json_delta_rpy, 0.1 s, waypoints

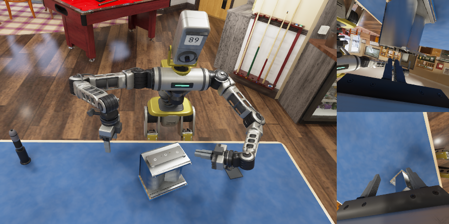R 405 -352 1023, 1 0 -100, -95 30 0, 72. L 451 25 982, -48 -83 -28, 87 -50 -1, 6. Base. Camera 1084 -290 1759, -75 18 -63, 15 98 11

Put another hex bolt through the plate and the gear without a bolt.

{"right": {"position": {"x": 0.4, "y": 0.1, "z": 0.5}, "rotation": {"roll": 0.4, "pitch": 0.2, "yaw": 0.3}}, "left": {"position": {"x": -4.6, "y": -8.3, "z": -1.0}, "grip": 0.00}}
